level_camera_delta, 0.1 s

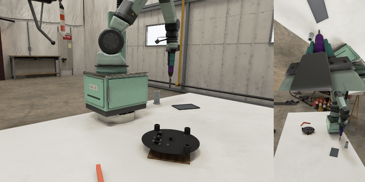R 209 59 1220, 0 100 -1, 9 -1 -100, 33. Camera 1091, 0 19 98, 100 -2 0

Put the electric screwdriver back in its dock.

R467502538501498500467
